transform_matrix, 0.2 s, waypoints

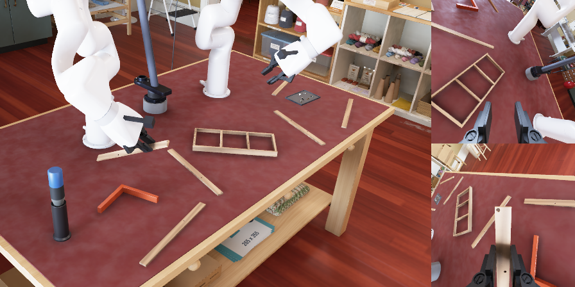R 425 -440 194, 28 63 -72, 44 -75 -49, 20. L 464 129 272, -55 -50 -66, -82 21 53, 34. Camera 1329 -1255 915, -53 68 -51, 76 65 8
right matrix: 0.857 0.435 0.277 0.425 0.178 -0.753 0.634 -0.440 0.484 -0.494 -0.722 0.194; gripper: 0.020
left matrix: 0.129 -0.822 -0.554 0.464 -0.839 0.207 -0.503 0.129 0.528 0.530 -0.663 0.272; gripper: 0.034

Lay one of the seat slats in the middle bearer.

right matrix: 0.828 0.460 0.321 0.443 0.112 -0.696 0.709 -0.392 0.550 -0.551 -0.628 0.213; gripper: 0.016
left matrix: 0.266 -0.777 -0.571 0.467 -0.757 0.198 -0.623 0.125 0.597 0.598 -0.535 0.269
